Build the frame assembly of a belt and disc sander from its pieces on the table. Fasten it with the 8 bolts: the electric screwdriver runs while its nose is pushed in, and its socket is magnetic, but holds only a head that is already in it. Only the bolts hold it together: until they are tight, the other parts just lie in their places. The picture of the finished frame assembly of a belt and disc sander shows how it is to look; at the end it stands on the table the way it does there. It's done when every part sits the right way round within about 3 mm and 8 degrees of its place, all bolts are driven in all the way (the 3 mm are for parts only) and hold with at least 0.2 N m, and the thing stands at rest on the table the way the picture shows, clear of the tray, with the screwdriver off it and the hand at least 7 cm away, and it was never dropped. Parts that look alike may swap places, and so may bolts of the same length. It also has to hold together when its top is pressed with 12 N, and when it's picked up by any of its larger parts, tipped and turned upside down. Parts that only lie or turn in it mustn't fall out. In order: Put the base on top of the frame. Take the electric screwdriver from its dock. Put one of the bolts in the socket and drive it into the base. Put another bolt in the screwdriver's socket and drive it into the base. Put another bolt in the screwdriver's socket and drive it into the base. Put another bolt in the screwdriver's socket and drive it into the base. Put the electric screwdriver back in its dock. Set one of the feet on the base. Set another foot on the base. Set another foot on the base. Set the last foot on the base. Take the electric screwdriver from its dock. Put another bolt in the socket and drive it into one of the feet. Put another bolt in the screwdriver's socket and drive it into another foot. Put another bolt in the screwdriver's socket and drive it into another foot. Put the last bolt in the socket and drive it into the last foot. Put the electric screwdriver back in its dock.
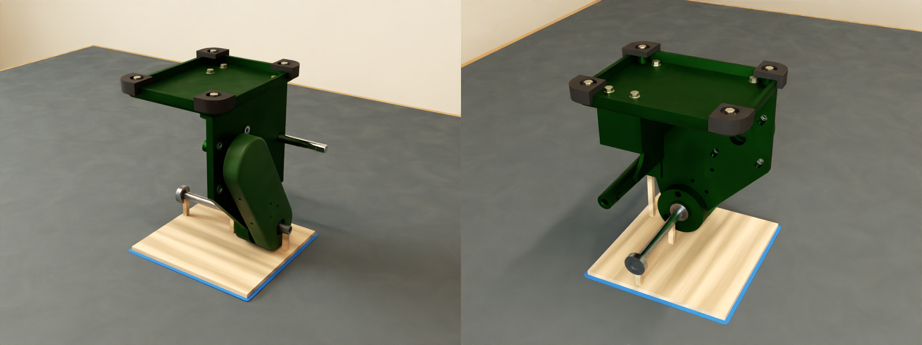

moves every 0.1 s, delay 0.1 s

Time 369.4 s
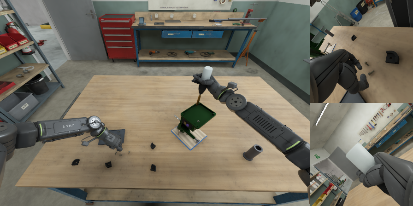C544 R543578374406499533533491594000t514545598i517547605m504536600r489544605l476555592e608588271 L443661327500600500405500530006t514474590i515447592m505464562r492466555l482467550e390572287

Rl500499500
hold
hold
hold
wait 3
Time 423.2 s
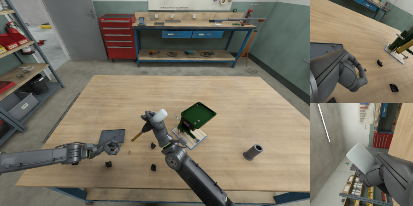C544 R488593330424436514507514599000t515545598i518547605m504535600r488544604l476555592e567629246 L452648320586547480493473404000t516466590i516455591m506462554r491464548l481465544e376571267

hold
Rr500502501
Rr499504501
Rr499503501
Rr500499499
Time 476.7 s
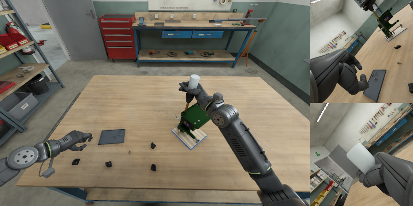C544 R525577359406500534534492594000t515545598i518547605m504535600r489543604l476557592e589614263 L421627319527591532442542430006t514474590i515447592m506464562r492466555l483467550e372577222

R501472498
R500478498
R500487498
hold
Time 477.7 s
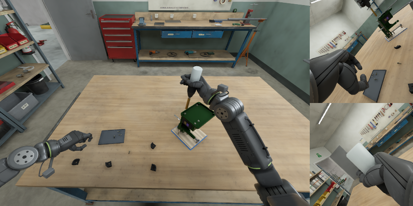C544 R525570359406500534534491594000t515545598i518547605m504535600r489543604l476557592e589613266 L421627319527591532442542430006t514474590i515447592m506464562r492466555l483467550e372577222

B500471500
B500458500
B500448500
B500442500
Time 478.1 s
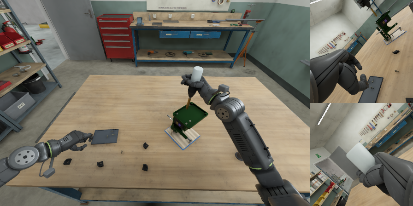C543 R538568358406500534534491594000t515545598i518547605m504535600r489543604l476557592e601611264 L434625318527591532441542431006t514474590i515447592m506464562r492466555l483467550e384575222

B500440500
B500442500
Rl499500500 B500447500
B500455500
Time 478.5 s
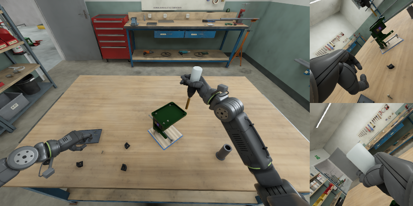C544 R531570356406499534534491594000t515545598i518547605m504535600r489543604l476557592e591614263 L427627316527591532441542431006t514474590i515447592m506464562r492466555l483467550e374578220

B500466500
Rl501499500 B500480500
Rr500500501 B500493500
hold
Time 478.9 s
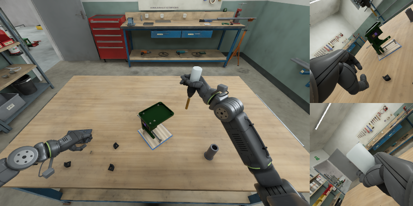C544 R524570357405499532532491594000t515545598i518547605m504535600r489543604l476557592e587613266 L420626316526591532442542430006t514474590i515447592m506464562r492466555l483467550e371578219

Rr500501500
Rr500502500
hold
Rr501498499
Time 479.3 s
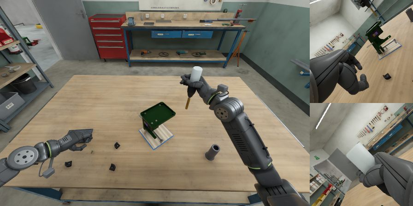C544 R528570358406500534534491594000t515545598i518547605m504535600r488545605l476557592e591614266 L424627318527591532441542431006t514474590i515447592m506464562r492466555l483467550e374578222

Rr501495498
hold
Rr500499500
Rr500501501
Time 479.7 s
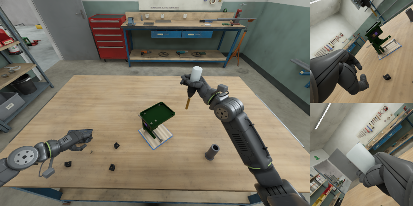C544 R529569357406500533533491594000t515545598i518547605m504535600r489542603l476556592e592612264 L425626316527591532442542430006t514474590i515447592m506464562r492466555l483467550e376576220

Rr500502501
hold
hold
Rr500498499
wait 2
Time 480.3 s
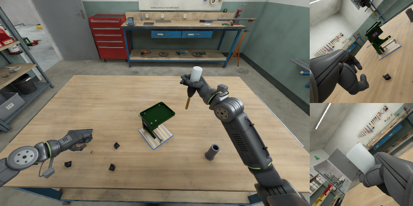C544 R529569357406500533533491594000t515545598i518547605m504535600r489544604l476557592e592612264 L425626316527591532442542430006t514474590i515447592m506464562r492466555l483467550e376576220

Rr500499500
Rl501500500
hold
Rr500501500
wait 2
Rr500498500
hold
R501499498499500500500
R504500496495500500500r500502501
R506500493491499500500r500503501
R509501489486499500500
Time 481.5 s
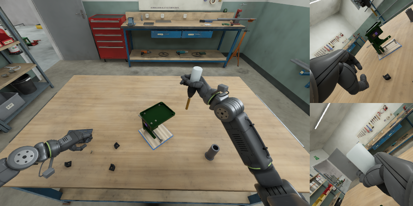C544 R529569356406500533533494594000t515545598i518547605m504535600r489544605l476557592e593612264 L425626316527591532442542430006t514474590i515447592m506464562r492466555l483467550e376576220

R511502487482498500500r500499499
R514503485479498500500r501496498
R515503484478498500500
R516503483477498500500
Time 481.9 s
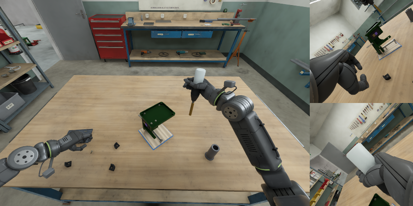C544 R533570352405506531531514594000t515545598i518547605m504535600r489543604l476557592e598608263 L425626316527591532442542430006t514474590i515447592m506464562r492466555l483467550e376576220

R515504483477498500500r500499500
R515504484476498500500r500500501l499500500
R514505484476498500500
R515504484476498500500
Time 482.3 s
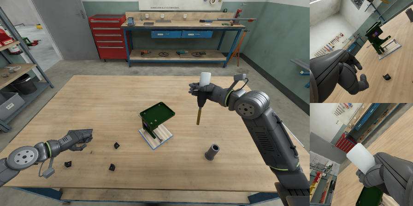C544 R538572347404513526529539587000t515545598i518547605m504535600r489544604l476557592e604603263 L425626316527591532442542430006t514474590i515447592m506464562r492466555l483467550e376576220

R515504484477497500500r499501500l501499500e523475498
R515504484478497501500e527470495
R516505483481497501500e529467491
R517507482487498500500r501498499e527472483
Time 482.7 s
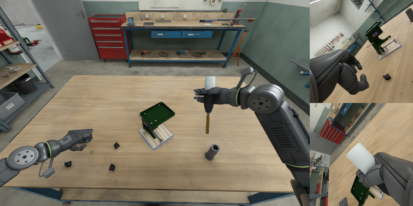C544 R543574342404518520526561575000t515545598i518547605m504535600r488545605l476557592e612595261 L425626316527591532442542430006t514474590i515447592m506464562r492466555l483467550e376576220

R517509482494498500500
R516511482504498500500r501497499
R515513483512497500500
R515514483518497500500
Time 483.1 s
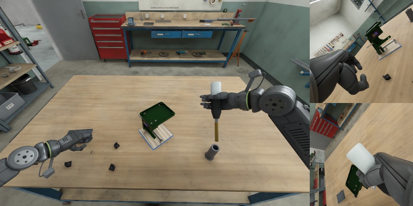C544 R548578336403517517524565572000t515545598i518547605m504535600r489543604l476557592e618591251 L425626316527591532442542430006t514474590i515447592m506464562r492466555l483467550e376576220

R515515483521497500500r499500500e498517455
R515515483523498501500
R514515483523498501500r500501500
R515515483523499501500
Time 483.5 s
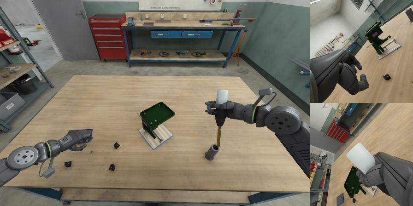C544 R553583331402512517521545587000t515545598i518547605m504535600r488543604l476557592e616599236 L425626316527591532442542430006t514474590i515447592m506464562r492466555l483467550e376576220

R515515483523499500500
R515515483523499500500t509528476r500498500
R515515484523498500500
R515514485523498501500
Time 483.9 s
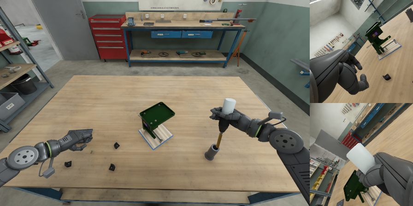C544 R558588326402506518519520596000t515545598i518547605m504535600r489544604l476557592e606609224 L425626316527591532442542430006t514474590i515447592m506464562r492466555l483467550e376576220

R513514486521498501500r500501500
R510512488519498501500r500503501
R508509490515498500500r500502501
R504505493r500498499
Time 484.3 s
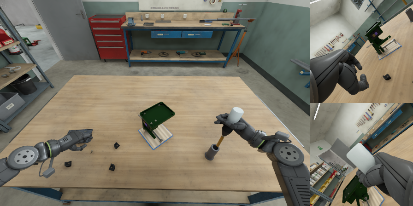C544 R563593321402500518518497598000t515545598i518547605m504535600r489545605l476557592e594617220 L425626317527591532442542430006t514474590i515447592m506464562r492466555l483467550e376576220

R502501496505499500500
R500500498
Rr500499500
hold
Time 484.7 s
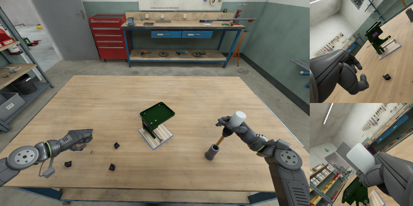C544 R564594320401499517517491598000t515545598i518547605m504535600r489543604l476557592e591619220 L425626317527591532442542430006t514474590i515447592m506464562r492466555l483467550e376576220

hold
Rr500501500
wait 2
Rr501498500
Rr501497499
hold
Rr500501500
Rr499501501
hold
Rr500499500
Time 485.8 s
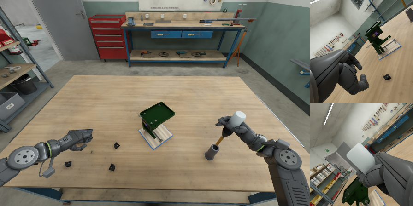C544 R564594320401499516517491598000t515545598i518547605m504535600r488544605l476557592e591619220 L425626317527591532442542430006t514474590i515447592m506464562r492466555l483467550e376576220

Rr500501500
hold
R500503498499500499500r500500499
R501509498r501497499
R501518499499500498500r501496499
R501524500499500498500r501498500
R500530500r500500501
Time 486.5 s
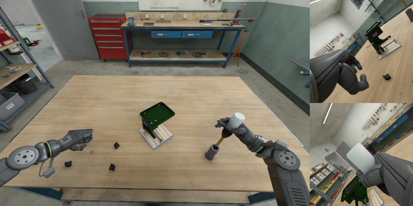C544 R564598320401500517517492598000t515545598i518547605m504535600r489543604l476557592e590620220 L425626317527591532442542430006t514474590i515447592m506464562r492466555l483467550e376576220

R499533499r499502501
R499536498
R499537498r499501500
R499534498
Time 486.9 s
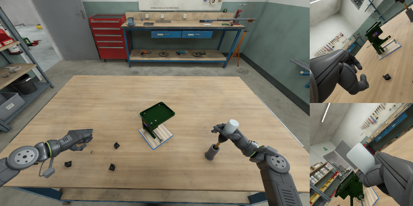C544 R564610320401500517516492598000t515545598i518547605m504535600r488545605l476557592e585622219 L425626317527591532442542430006t514474590i515447592m506464562r492466555l483467550e376576220

R499529499r500499499
R499523499
R500517499r501498499
R500512499
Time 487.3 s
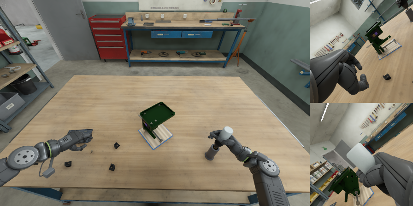C544 R563620320401500517516492598000t515545598i518547605m504535600r488544604l476557592e581624220 L425626317527591532442542430006t514474590i515447592m506464562r492466555l483467550e376576220

R500507499
R500503499r500499500
hold
hold
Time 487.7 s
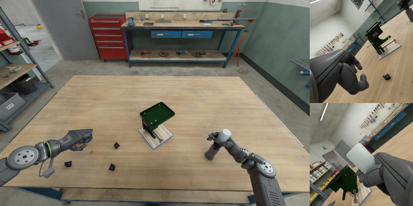C544 R563622321401500517516492598000t515545598i518547605m504535600r489543604l476557592e581624220 L425626317527591532442542430006t514474590i515447592m506464562r492466555l483467550e376576220

Rr500501500
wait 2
Rr500497499
R501500499
R501502499
R501503499t508529475r500501501
R500503499t507525480i498475487r500502501
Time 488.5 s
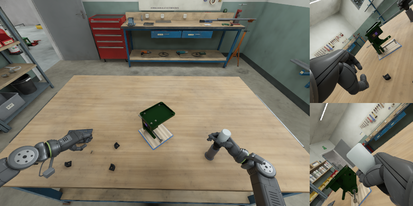C544 R564623321401500517516492598000t515545598i518547605m504535600r489542604l476557592e581624220 L425626317527591532442542430006t514474590i515447592m506464562r492466555l483467550e376576220

R500502499t503512493i499488495r500501500
R500501499t500499500i500501500r500499499l500501500
Rm500501500r500500499
R500500499t500498500i500501499m500503500r500501500l500502500
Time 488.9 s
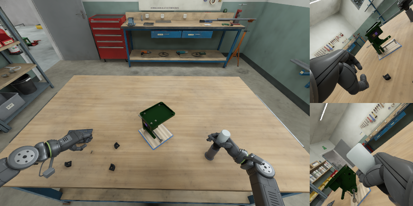C544 R563624321401500517516492598000t515543598i518549606m504535600r489543604l476557592e580624221 L425626317527591532442542430006t514474590i515447592m506464562r492466555l483467550e376576220

Rt500498500i500501499r500503500l500503500
Rt500496502m500506502r500503500
Rt499486505i500506500m500514504r500512500l501507500
Rt498478506i499508500r501512499l501507500
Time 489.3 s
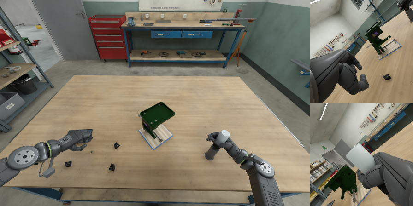C544 R563624321401501517516492598000t515541599i518551605m504538600r489546603l476560592e580624221 L425626317527591532442542430006t514474590i515447592m506464562r492466555l483467550e376576220

Rt497476505i499508500m500511503r501510499l501504500
Rt499489502i500502500m499509502l501500500
Rt499498501l500497500
Rt500502500i500499500m499506501r500501500
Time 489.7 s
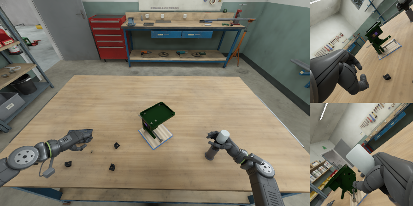C544 R563624321401501517516492598024t513519604i517558605m504553604r489557603l477565592e581624221 L425626317527591532442542430006t514474590i515447592m506464562r492466555l483467550e376576220

Rt500496500i500506500m500509500r500506500l500504500
Rm500508500l500504500
Rt500495500l500502500
hold
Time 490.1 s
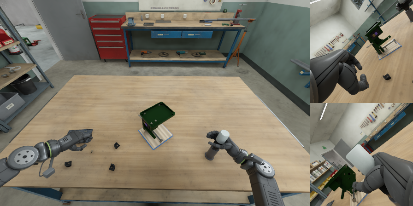C544 R563624321401501517516492598033t513517604i518562605m503562605r489563603l477567592e581624221 L425626317527591532442542430006t514474590i515447592m506464562r492466555l483467550e376576220

hold
Rt500498500i500501500m500501500r500502500
Rt500493500i500507500m500507500r500507500l501506500
Rt500493500
hold
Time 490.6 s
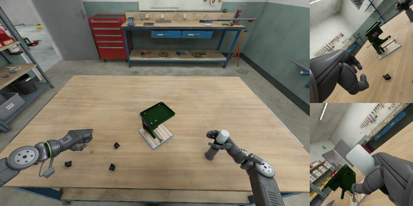C544 R563624321401501517516492598042t512512604i518567605m503567605r489567603l477570592e581624221 L425626317527591532442542430006t514474590i515447592m506464562r492466555l483467550e376576220

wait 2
Rt500499500r500501500l500501500
Rt500494500i500506500m500506500r500507500l500504499
Rt500493500i500507500m500507500l500505499
Rl500505498
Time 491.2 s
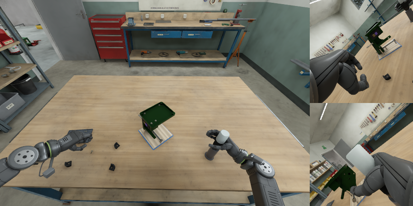C544 R563624321401501517516492598054t512506604i518573605m503573605r489574603l477575592e581624221 L425626317527591532442542430006t514474590i515447592m506464562r492466555l483467550e376576220

hold
hold
Rr500501500
R503499499t500494500i500506500m500506500r500507500l499507497
R507499498t500499500i500501500m500501500r500501500l499504499
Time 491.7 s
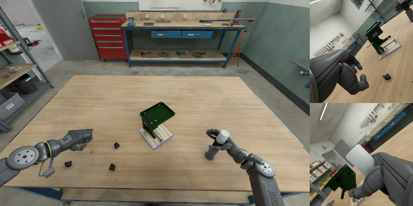C544 R564624321401501516516492598065t512501604i518578605m503578605r489579603l478577591e581624221 L425626317527591532442542430006t514474590i515447592m506464562r492466555l483467550e376576220

R516499496t500495500i500505500m500505500r500505499l499507497
R526499495i500503500m500501500r500501499l499503499
R536496493t500493500i500507500m500507501r500507500l500506497
R543493491t500498500i500503500m500501500r500501500l500501499
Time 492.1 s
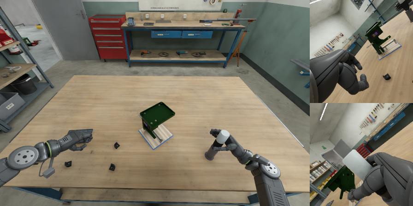C544 R571624319401501517516492598076t512495604i518584605m503583605r489583602l476583588e584623221 L425626317527591532442542430006t514474590i515447592m506464562r492466555l483467550e376576220

R547489491t501496499i500504499m500506500r500506500l500504498
R546486491t501496499i500503499m500505500r500505500l500504498
R541485492e524488502
R534486493e524486500
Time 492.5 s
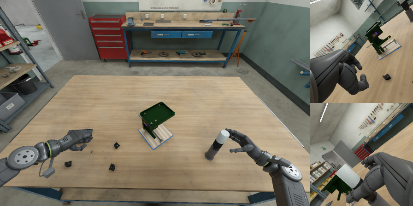C544 R586620317401501517516492598080t513490603i518589604m503589606r489590602l477587586e591620222 L425626317527591532442542430006t514474590i515447592m506464562r492466555l483467550e376576220

R523490495
hold
hold
hold
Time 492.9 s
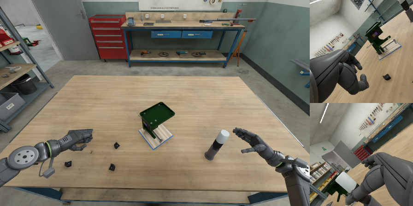C544 R592618316401501517516492598080t513489603i518589604m503590606r489590602l476588586e595617222 L425626317527591532442542430006t514474590i515447592m506464562r492466555l483467550e376576220

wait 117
Ri499500500m500496500r500499500
Ri498500500m500478497r500484501l500495503
Ri496500500m501456482r501458491l502472506
Ri496500500m502454462r502446467l506449491
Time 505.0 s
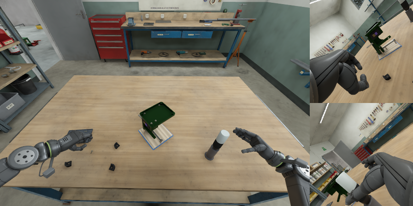C544 R592618316401501517516492598080t513489603i517590604m503576605r489581603l476585587e595617222 L425626317527591532442542430006t514474590i515447592m506464562r492466555l483467550e376576220

Rm502470464r502462457l506451467
Rr501484466l502472460
Rl501494472
Rm500499495r501499494l501501491
